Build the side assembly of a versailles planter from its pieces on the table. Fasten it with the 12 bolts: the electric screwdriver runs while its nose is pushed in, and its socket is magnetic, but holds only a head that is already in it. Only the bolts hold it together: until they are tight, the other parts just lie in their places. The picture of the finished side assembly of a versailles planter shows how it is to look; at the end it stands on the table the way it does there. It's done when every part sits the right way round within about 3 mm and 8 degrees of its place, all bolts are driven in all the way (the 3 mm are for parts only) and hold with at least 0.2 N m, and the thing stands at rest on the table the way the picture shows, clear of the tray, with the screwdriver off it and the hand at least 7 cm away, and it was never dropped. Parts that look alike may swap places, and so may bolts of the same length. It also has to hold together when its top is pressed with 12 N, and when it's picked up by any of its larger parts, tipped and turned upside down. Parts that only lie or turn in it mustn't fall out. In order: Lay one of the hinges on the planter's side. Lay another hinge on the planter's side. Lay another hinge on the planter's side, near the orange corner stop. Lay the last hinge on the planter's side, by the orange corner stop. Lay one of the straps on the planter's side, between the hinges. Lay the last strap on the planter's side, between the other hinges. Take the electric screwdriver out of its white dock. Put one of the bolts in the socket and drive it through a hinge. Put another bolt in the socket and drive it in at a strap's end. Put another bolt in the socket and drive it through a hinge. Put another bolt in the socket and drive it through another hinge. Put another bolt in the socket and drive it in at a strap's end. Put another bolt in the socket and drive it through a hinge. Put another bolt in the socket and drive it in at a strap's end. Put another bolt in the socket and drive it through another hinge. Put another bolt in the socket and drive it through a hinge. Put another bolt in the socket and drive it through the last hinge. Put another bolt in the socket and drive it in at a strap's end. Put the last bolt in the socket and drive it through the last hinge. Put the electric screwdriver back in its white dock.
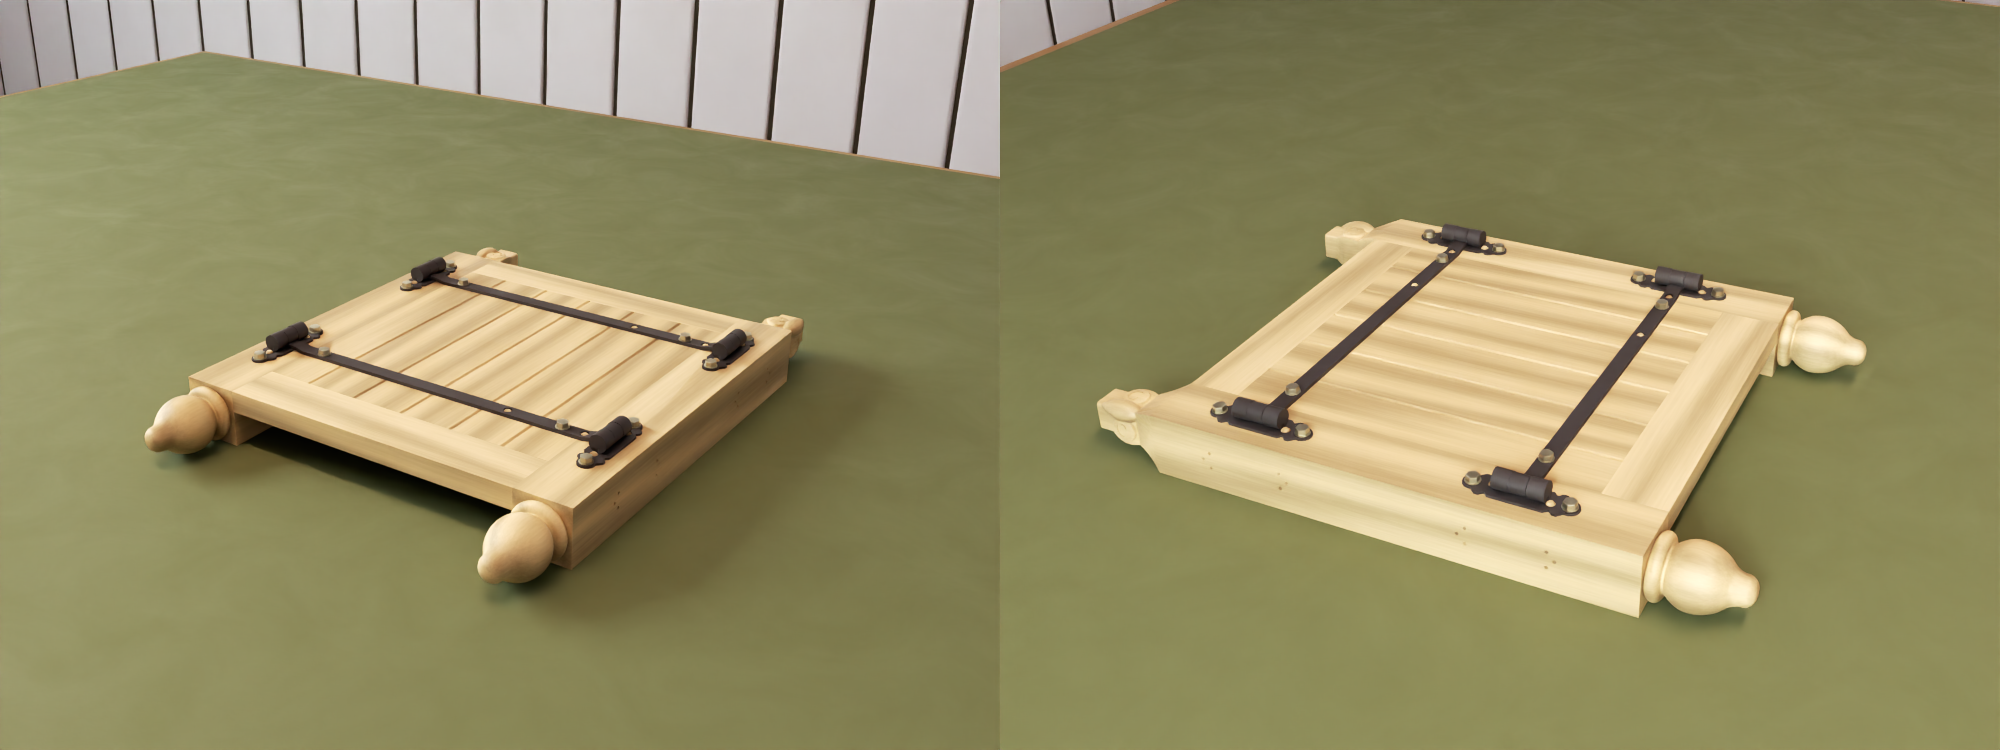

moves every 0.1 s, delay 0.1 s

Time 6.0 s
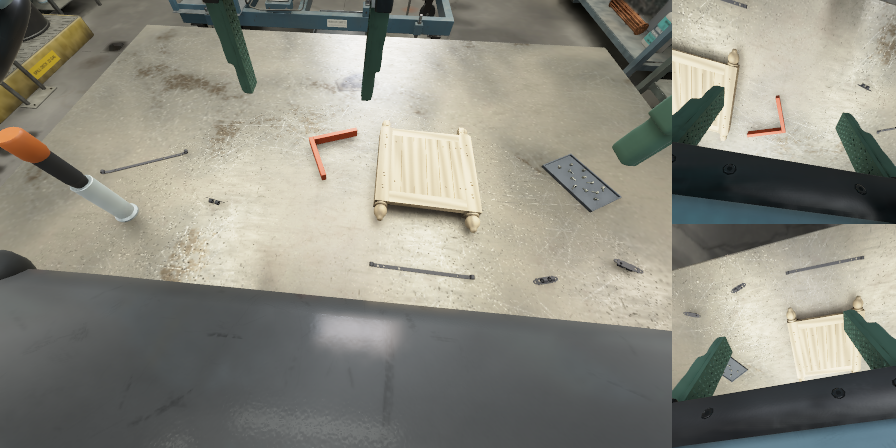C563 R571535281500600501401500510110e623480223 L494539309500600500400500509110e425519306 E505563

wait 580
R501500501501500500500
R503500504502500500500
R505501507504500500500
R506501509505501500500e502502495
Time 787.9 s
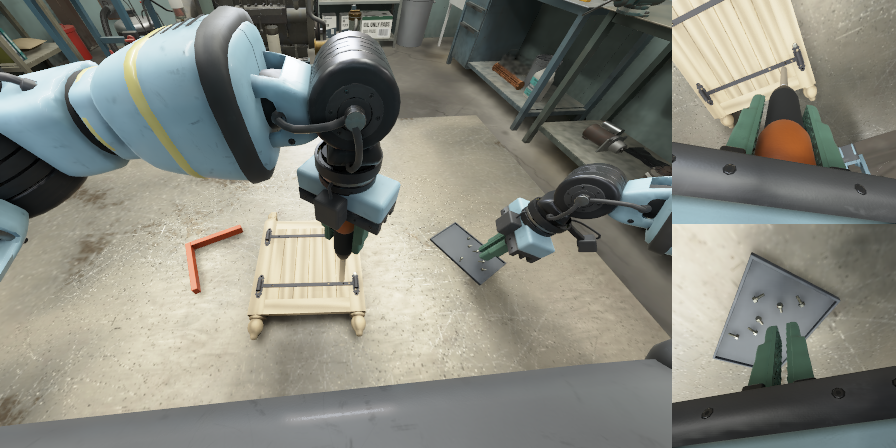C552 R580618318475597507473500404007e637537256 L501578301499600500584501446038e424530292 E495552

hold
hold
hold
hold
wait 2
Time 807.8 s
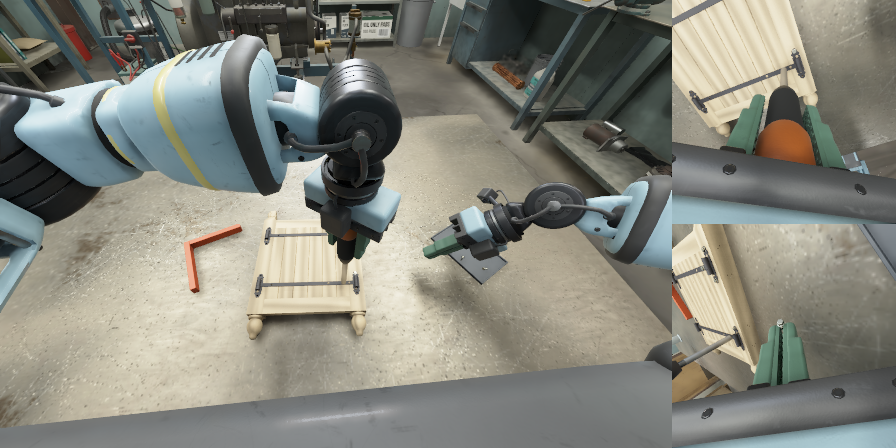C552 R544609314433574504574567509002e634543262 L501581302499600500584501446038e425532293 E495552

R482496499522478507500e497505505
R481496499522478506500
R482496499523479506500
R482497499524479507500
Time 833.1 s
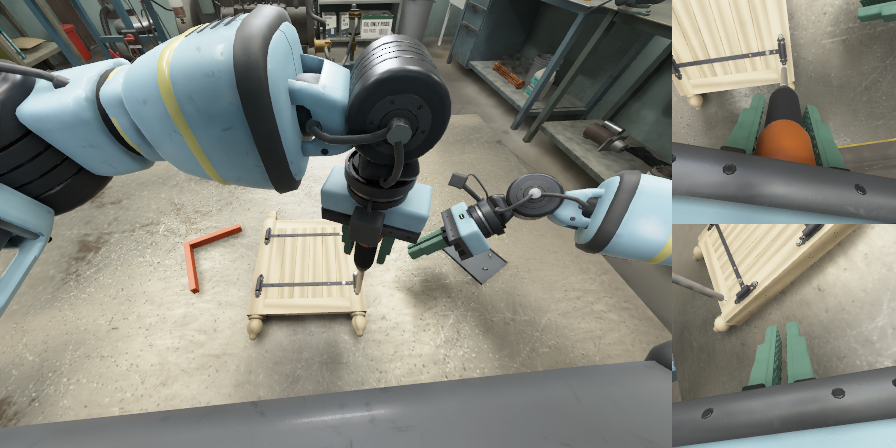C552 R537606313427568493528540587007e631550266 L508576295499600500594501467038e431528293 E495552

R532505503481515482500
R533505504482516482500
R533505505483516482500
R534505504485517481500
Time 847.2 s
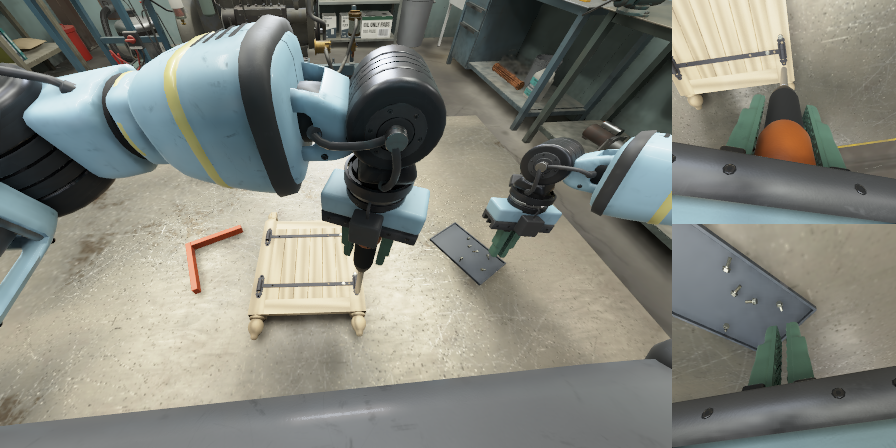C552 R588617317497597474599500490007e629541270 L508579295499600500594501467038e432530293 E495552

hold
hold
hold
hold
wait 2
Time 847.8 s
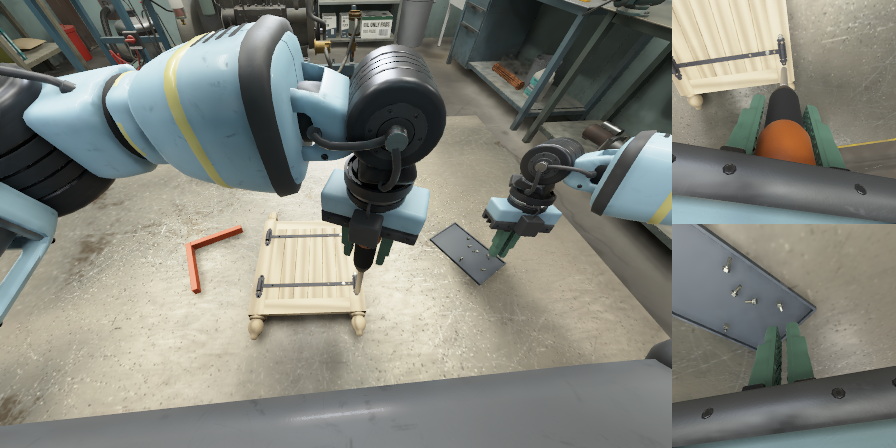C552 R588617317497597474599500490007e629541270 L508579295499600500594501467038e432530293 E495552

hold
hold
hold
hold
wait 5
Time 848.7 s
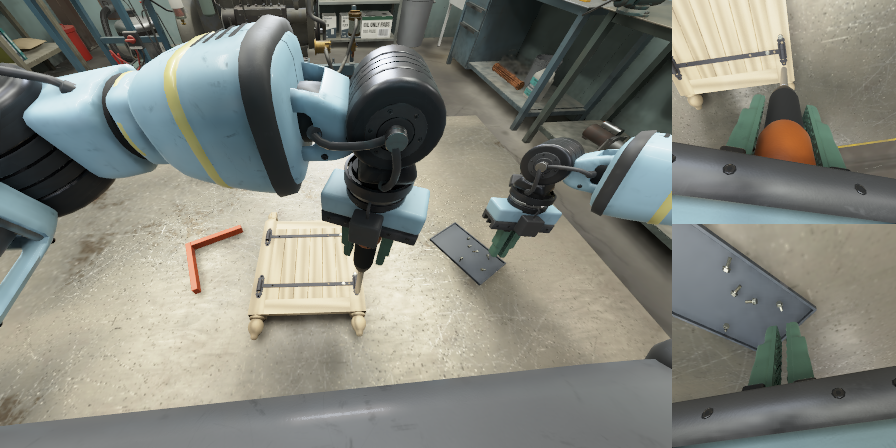C552 R588617317497597474599500490007e629541270 L508579295499600500594501467038e432530293 E495552

hold
hold
hold
hold
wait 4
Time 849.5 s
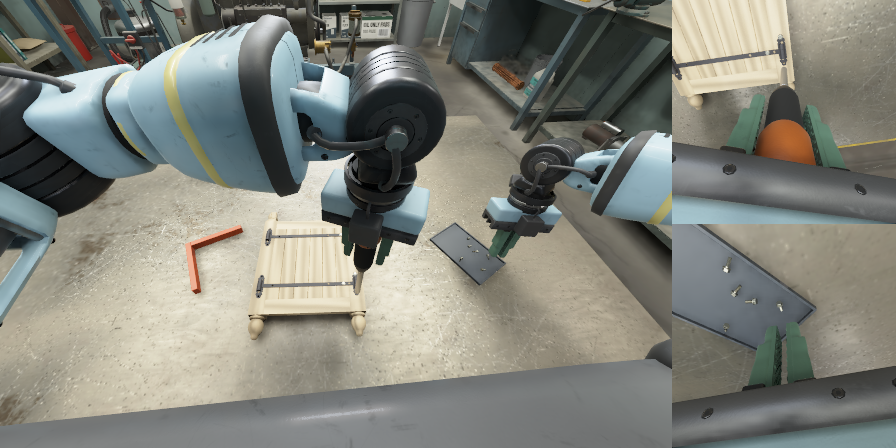C552 R588617317497597474599500490007e629541270 L508579295499600500594501467038e432530293 E495552

hold
hold
hold
hold
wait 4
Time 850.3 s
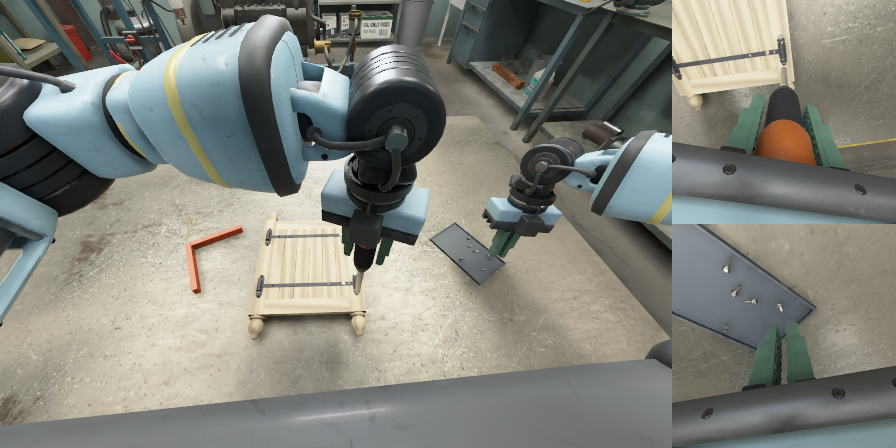C552 R588617317497597474599500490007e629541270 L508579295499600500594501467038e432530293 E495552

hold
hold
hold
hold
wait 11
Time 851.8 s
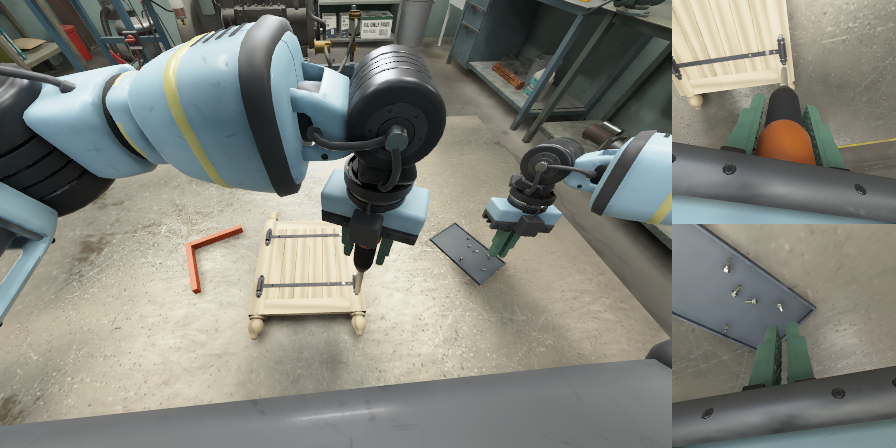C552 R588617317497597474599500490007e629541270 L508579295499600500594501467038e432530293 E495552

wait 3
R500503500 L500501500
R500507500500499500500 L501503502
R501511499500498500500 L501505503
R501515499500497500500 L501506503
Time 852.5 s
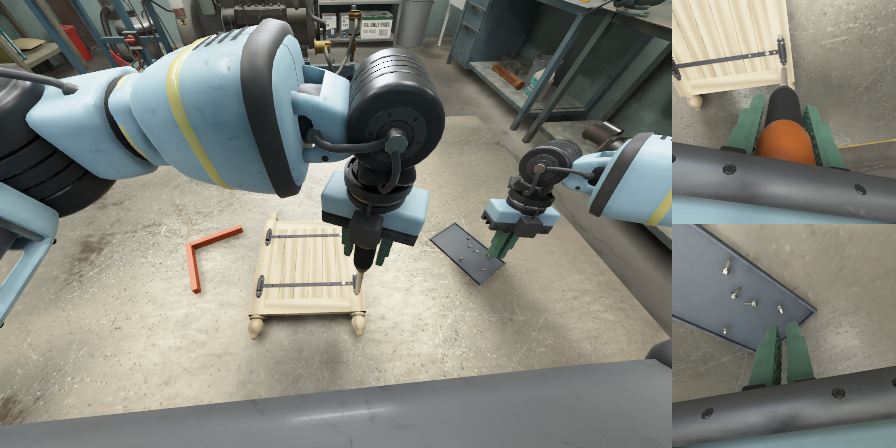C552 R588619317497597474600500491007e629542270 L508579296499600500594501467038e432531293 E495552

R500514499500497500500 L500505502
R500509500 L499502501
R500505500 L499501500
R500503500
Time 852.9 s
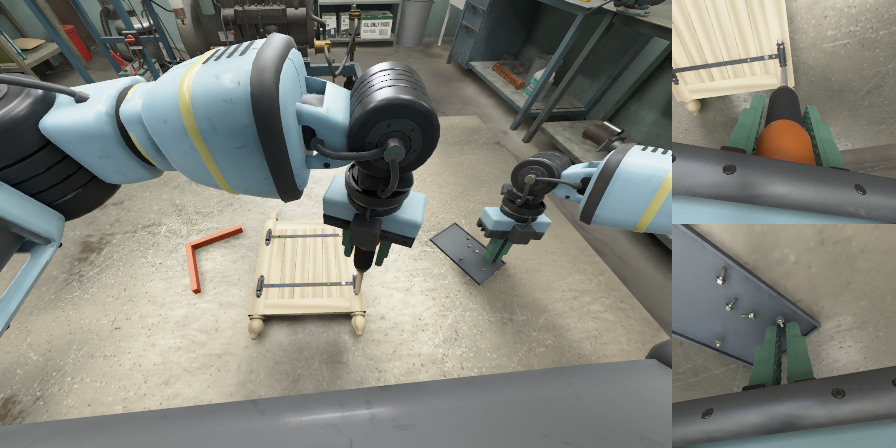C552 R588624317498596474600500494007e628544271 L508582297499600500594501467038e432532293 E495552

R500502500 L500500500
hold
hold
hold
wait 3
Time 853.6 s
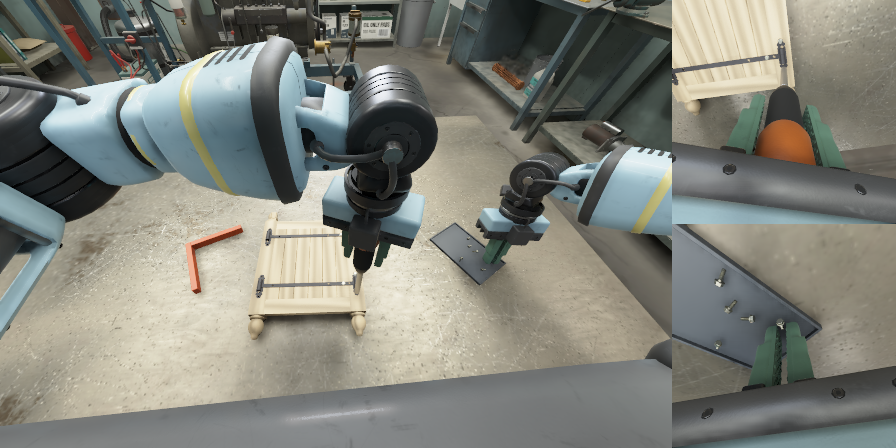C552 R588625317498597474600500494007e628544271 L508582297499600500594501467038e432533293 E495552

L501500501
hold
L500499500
hold
hold
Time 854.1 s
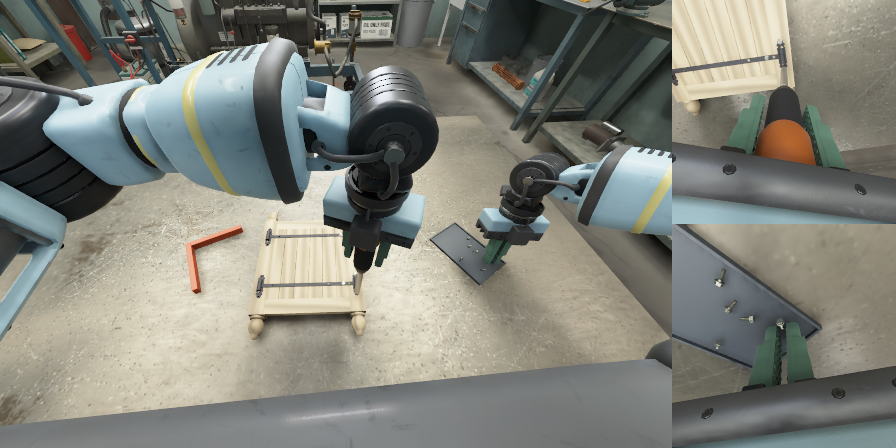C552 R588625317498597474600500494007e628544271 L509582297499600500594501467038e432533293 E495552

hold
hold
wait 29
R501502499500500500503
R501502499500500500503
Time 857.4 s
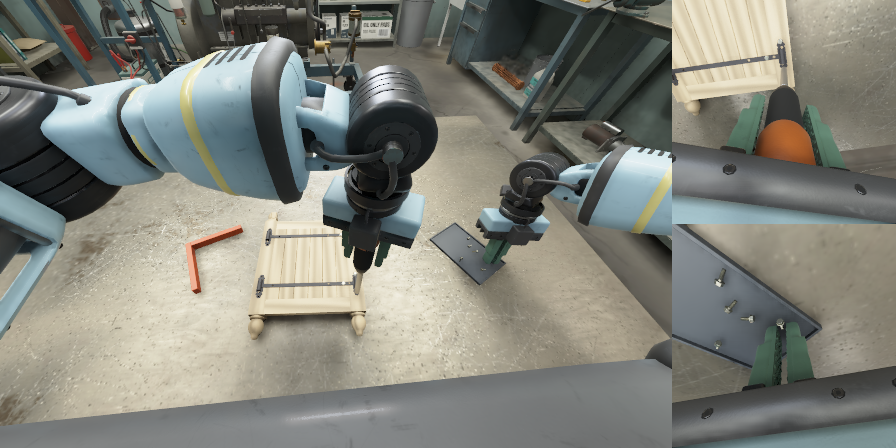C552 R588625317499597474600500494007e628544271 L508582297499600500594501467038e432533293 E495552

R501502500500500500491
hold
hold
hold
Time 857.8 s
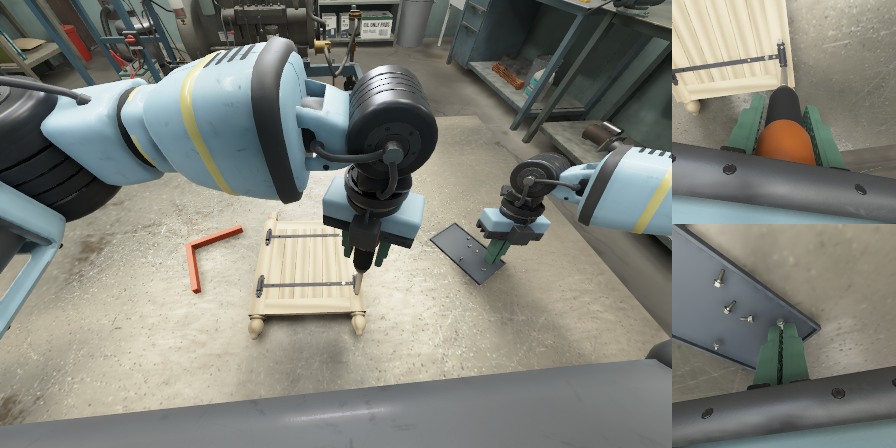C552 R588625317499597474600500494002e628544271 L508582297499600500594501467038e432533293 E495552

hold
hold
hold
hold
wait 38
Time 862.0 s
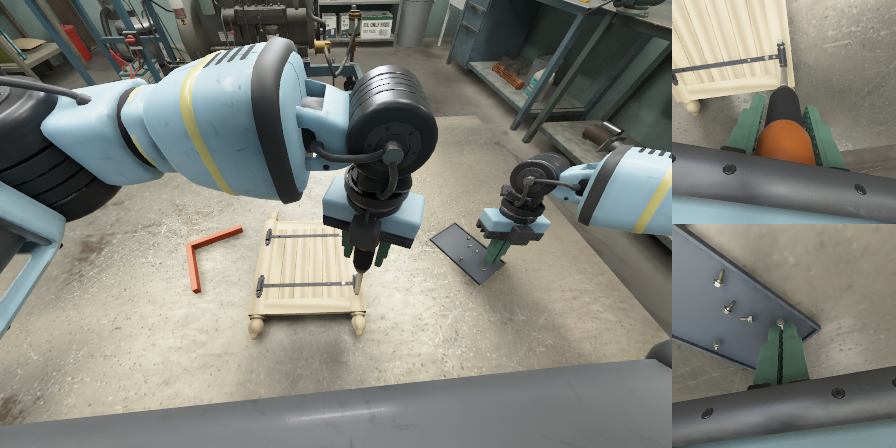C552 R588625317499597474600500494002e628544271 L508582297499600500594501467038e432533293 E495552

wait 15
R500500499 L500500500
R500496500 L500501500
R498490500500499501500 L500502500
R493484500500496504500 L500503500
R487482499500491508500 L500504500
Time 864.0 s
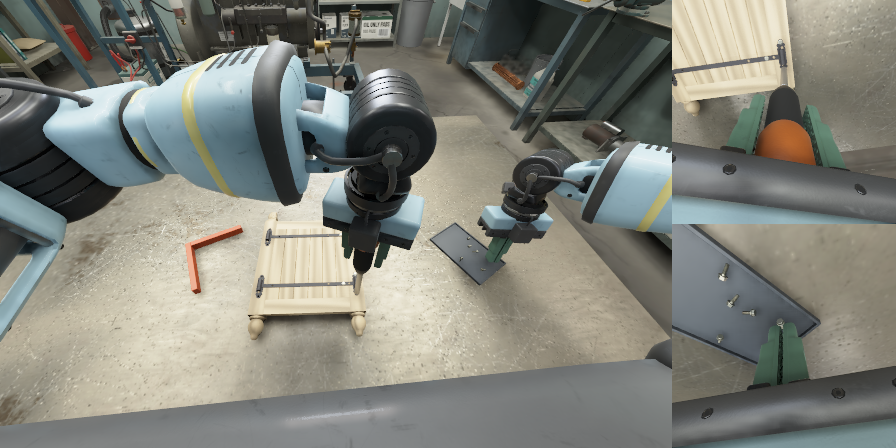C552 R587622317498597474600501496002e628543271 L508583297499600500594501467038e432533293 E495552

R478486499500485513500 L500506500
R470492499501481518500 L500508500
R466495499503478521500 L500509500
R465495500504477522500e498503503 L500509500
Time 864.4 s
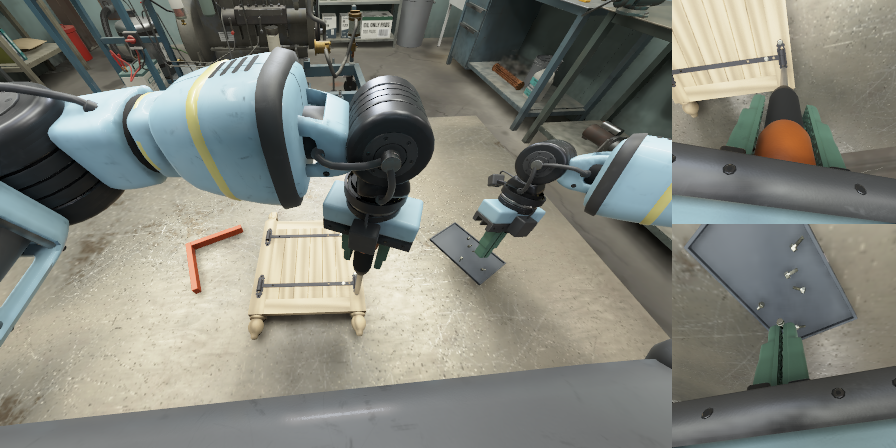C552 R577617317483595473595523520002e628543271 L508584297499600500594501467038e432534294 E495552

R463495500506478522500 L500510501
R463496498507479522500 L499511501
R464495497508479522500
R465495496510479522500
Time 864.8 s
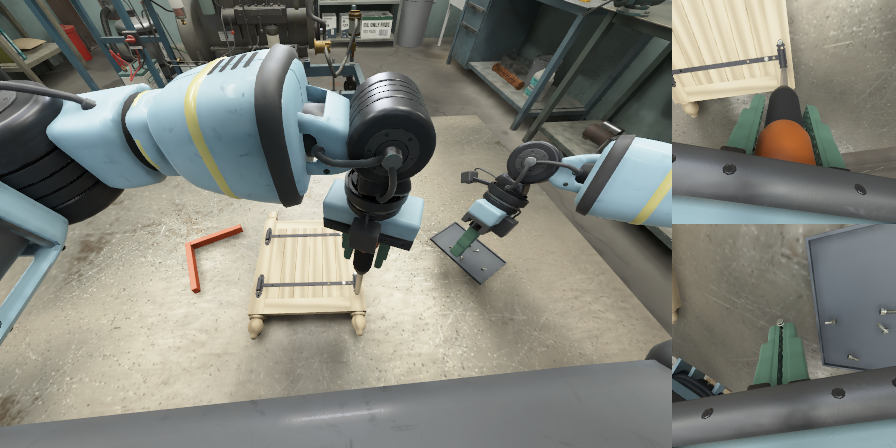C552 R561614316462588472571547553002e627545272 L508584297499600500594501467038e432534294 E495552

R465495496512480523500
R466495497513481523500
R466494498514482522500
R465494499515483522500e495510503
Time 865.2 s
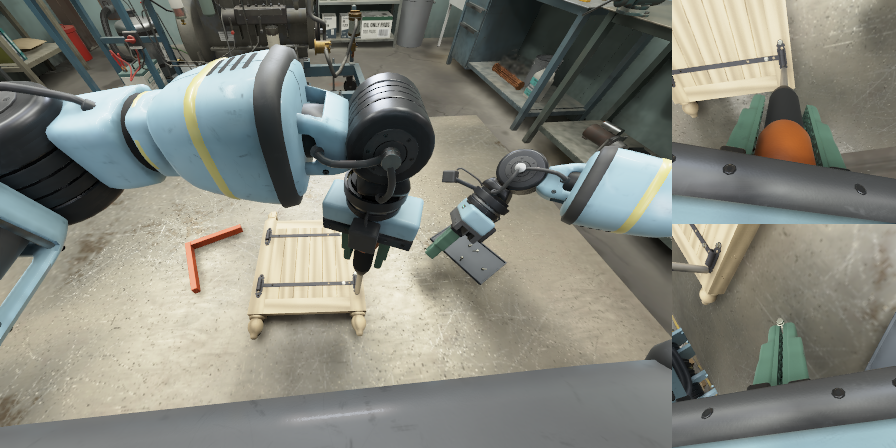C552 R546611314442577473533552578002e626550273 L508584297499600500594501467038e432534294 E495552

R465494499517484522500
R464494498518485521500
R464495497519486521500
R465495497520487521500
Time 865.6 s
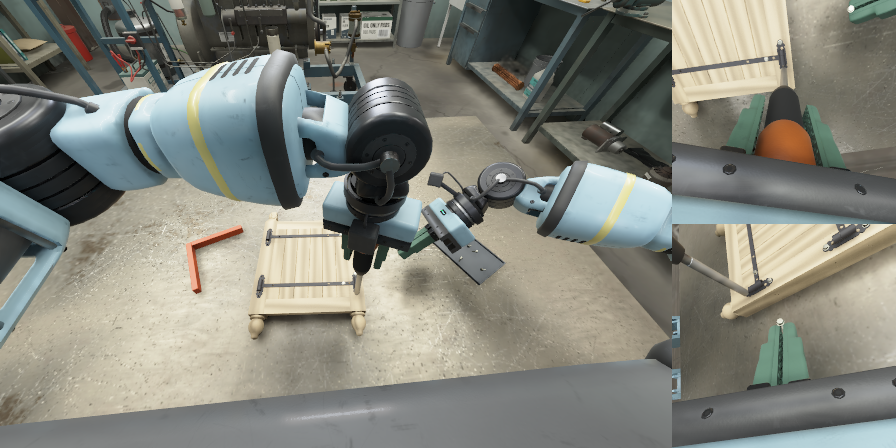C552 R530610313426562475497534594002e624557274 L508585297499600500594501467038e431534294 E495552

R465496497519489519500
R466499497516492516500
R468505495511495511500
R471510494506497506500e486512508
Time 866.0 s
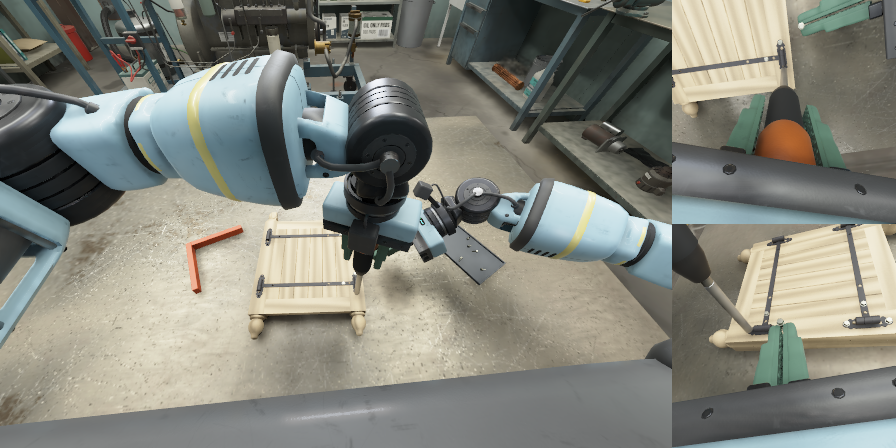C552 R515609312415547477477505597002e620566276 L508585297499600500594501467038e431534294 E495552

R472513493
R475513494
R480513495
R487511497
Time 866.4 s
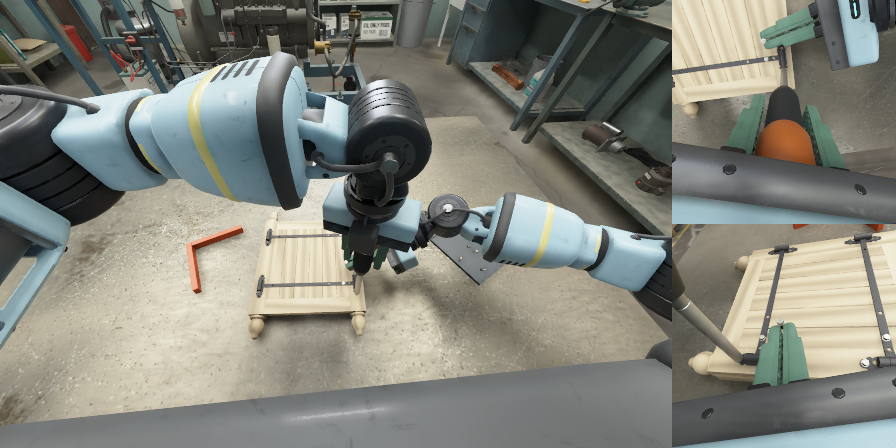C551 R506612312414545477474501597002e616569284 L512583301499600500595500467038e435533297 E495552

R494509498
R499506500
R500504501
R500503501
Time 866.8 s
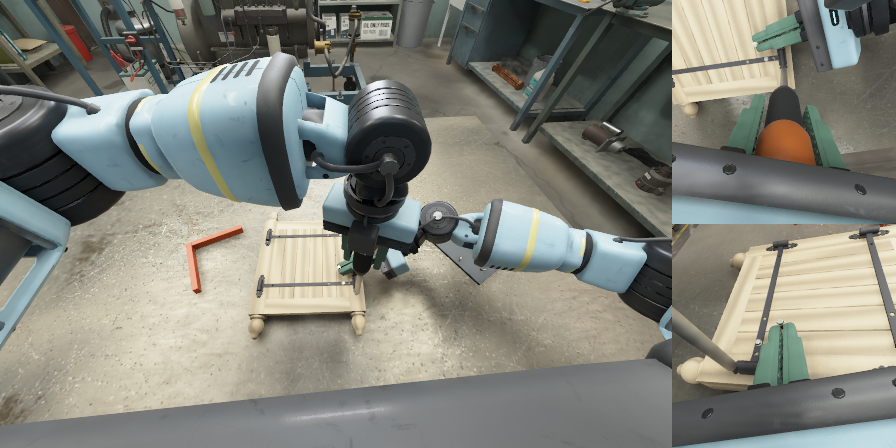C551 R503616312414545477474501597002e614572285 L512583301499600500595501468038e435533297 E495552

hold
L500508501
hold
hold
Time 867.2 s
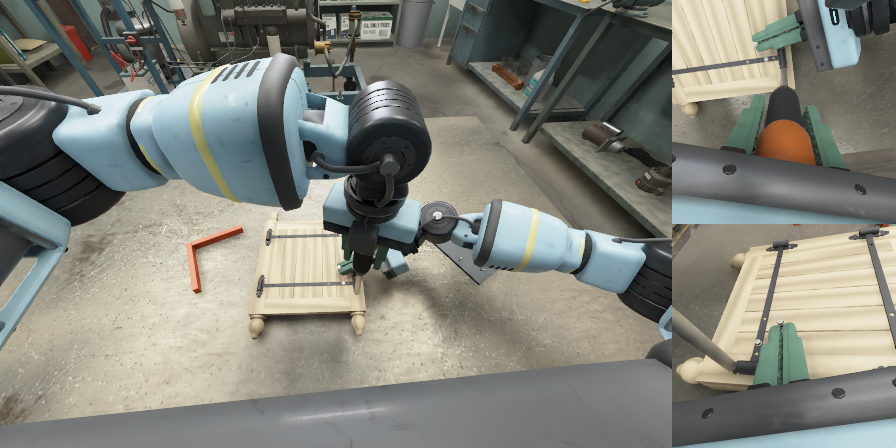C551 R503616312414545477474501597002e614572285 L512584301499600500595501468038e435533297 E495552

hold
hold
hold
hold
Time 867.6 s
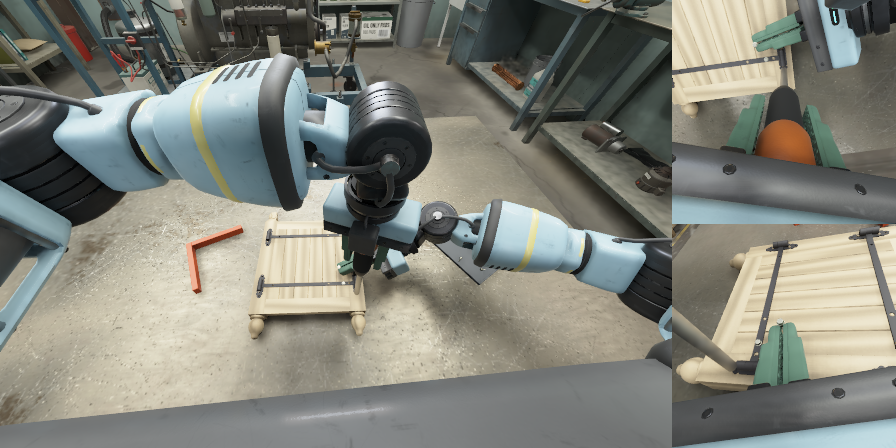C551 R503616312414545477474501597002e614572285 L512584301499600500595501467038e435533297 E495552

hold
hold
hold
hold
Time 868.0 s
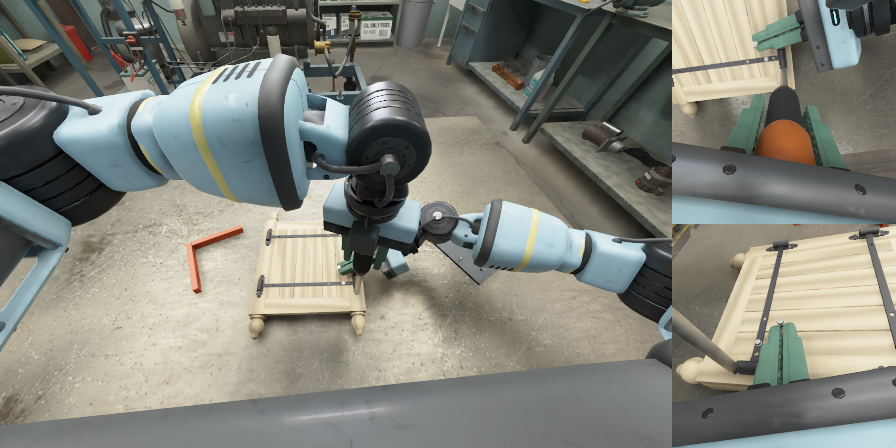C551 R503616312414545477474501597002e614572285 L512584301499600500595501468038e435533297 E495552

hold
hold
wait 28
L499504500
L499501500
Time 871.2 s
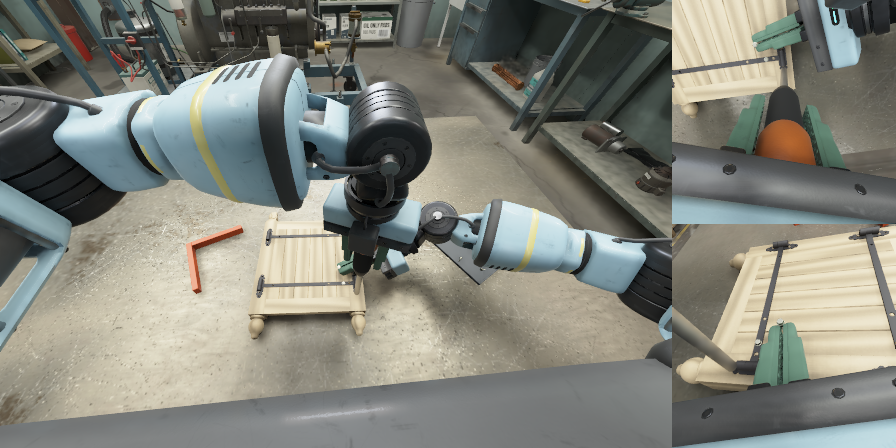C551 R503616312414545477474501597002e614572285 L512584301499600500595501467038e435533297 E495552

L499494500
L498487500
L496483502
L494483505
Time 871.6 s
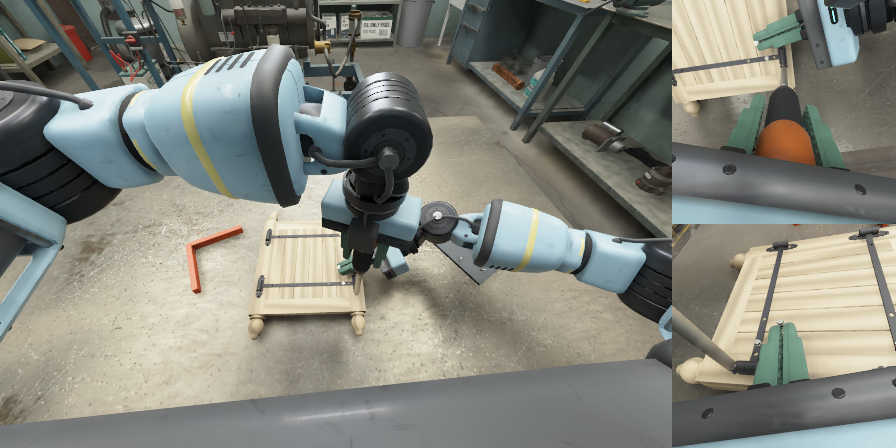C552 R500617308413544477475501597002e610574280 L508583297499600500594501467038e431533294 E495552

L491486511
L488490516
L485493518
L485494517
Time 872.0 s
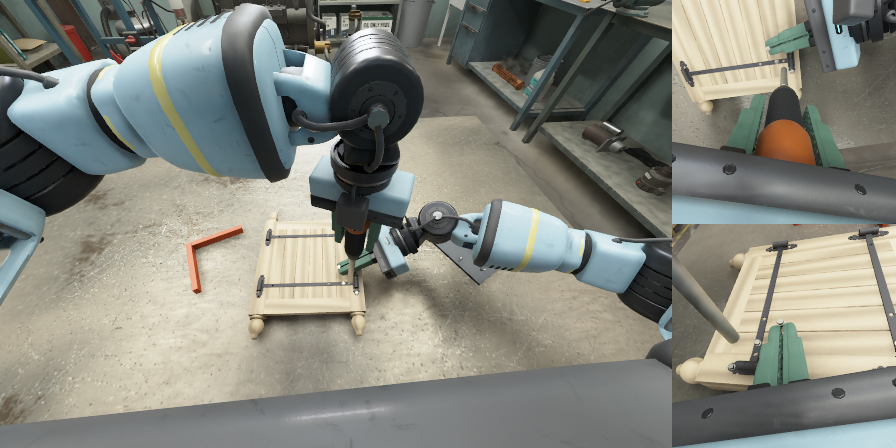C551 R503615312414544477474501597002e614572285 L507575305499600500595501467038e431528296 E495552

L488495514
L493496509
L496497505
hold
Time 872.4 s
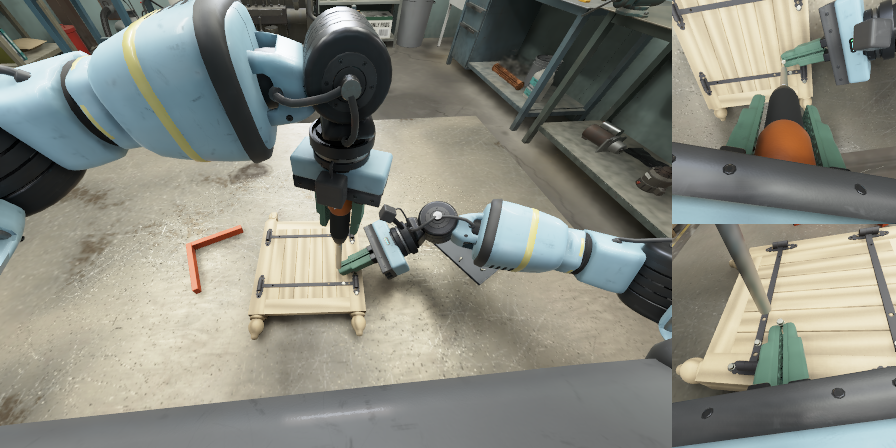C551 R503615312414544477474501597002e614572285 L502573310499600500595501467038e427528295 E495552

hold
hold
hold
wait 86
L501501501500502500500
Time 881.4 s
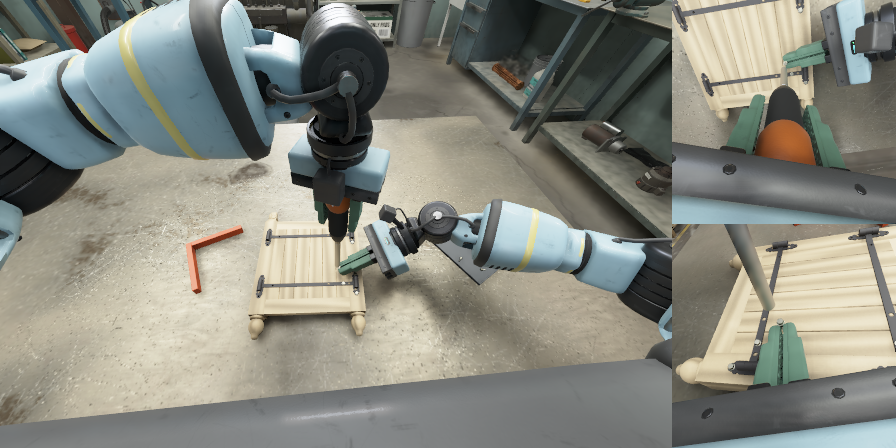C551 R503616312413544477474501597002e614572285 L502573311499600500595501467038e427528295 E495552

L501504502500506500500
L502506503500509500500
L502507504500510500500
L501506503500507500500
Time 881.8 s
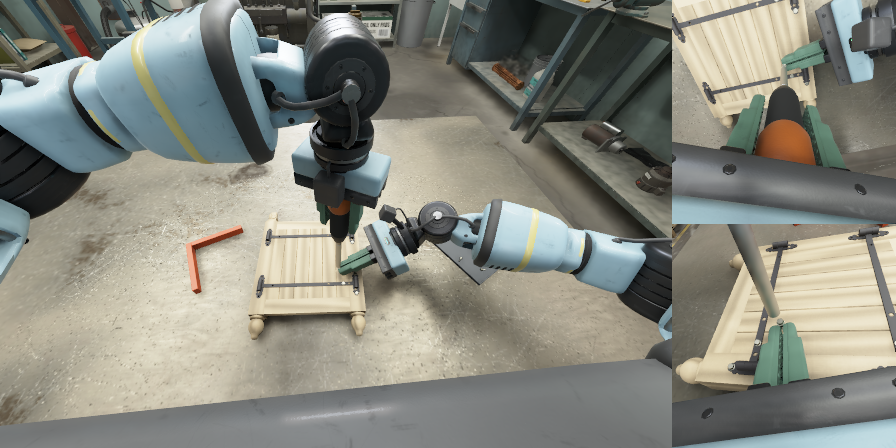C551 R503616312413544477474501597002e614572285 L503575312499600500591501458038e428529295 E495552

L500504501
L500502500500498500500
L500501501500496500500
L500500501500495500500
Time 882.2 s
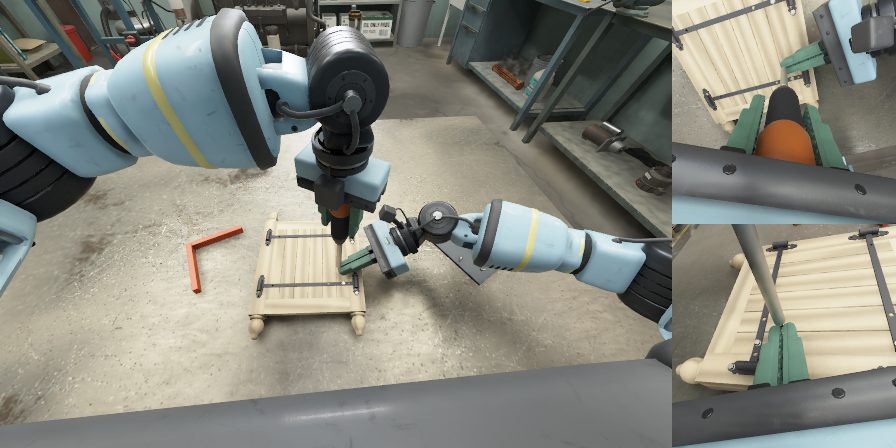C551 R503616312413544477474501597002e614572285 L503577312499600500590501456038e428530296 E495552

L500500500500494500500
L500500500500494500500
L500500500500493500500
L501499501500493500500
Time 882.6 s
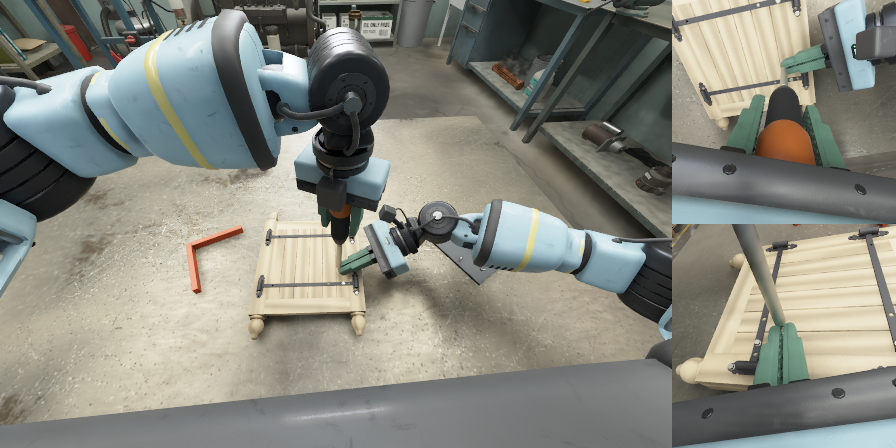C551 R503615312413544477474501597002e614572285 L503577312499600500594501465038e428530296 E495552

L501499501500494499500
L500499501500495499500
L500499501500495499500
L500500501501498500500
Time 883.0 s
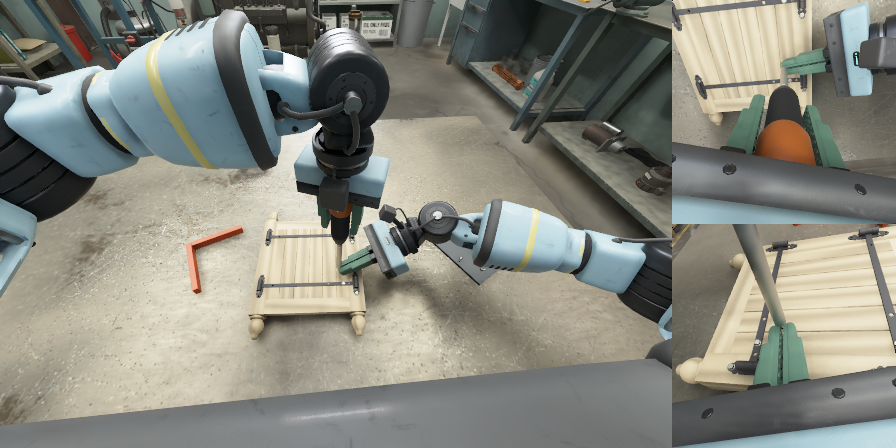C551 R503615312413544477474501597002e614572285 L503577312499600500596501473038e428530296 E495552

L500500500501503500500
L499499500500506499500
L499499501500506499500
L500499501500505500500
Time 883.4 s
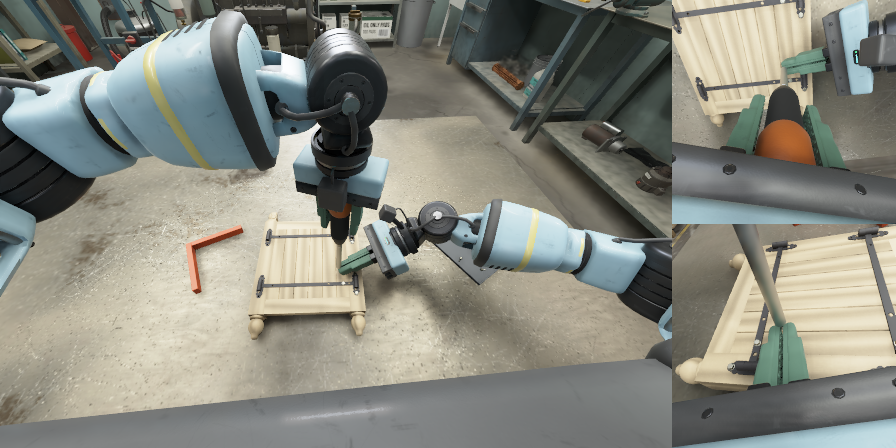C551 R503615312413544477474501597002e614572285 L502577312500600500595500469038e428530296 E495552

hold
L500499500501501500500
L500498500
hold
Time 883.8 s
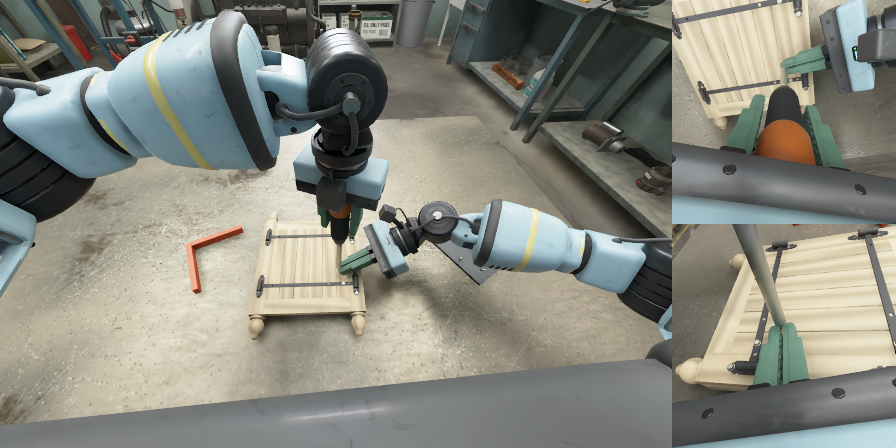C551 R503615312413544477474501597002e614572285 L502577312499600500594501465038e428531296 E495552

hold
L500498500
hold
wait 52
R500503499500500499514
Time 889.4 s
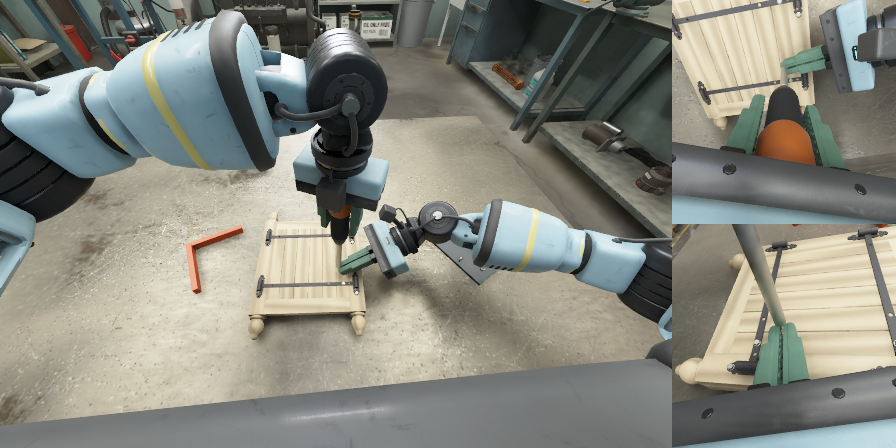C551 R503615312413544477474501597002e614572285 L503577312499600500594501465038e428530296 E495552

R500503499500500499507
hold
hold
hold
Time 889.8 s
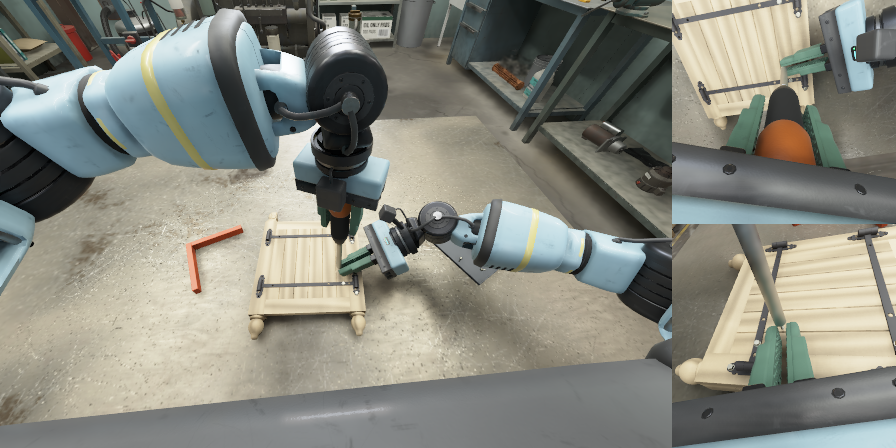C551 R503616312413544477475501597007e614572285 L503577312499600500594501465038e428530296 E495552

hold
hold
R501503500 L500496500
R502503500 L498493500
R506500501 L491490498
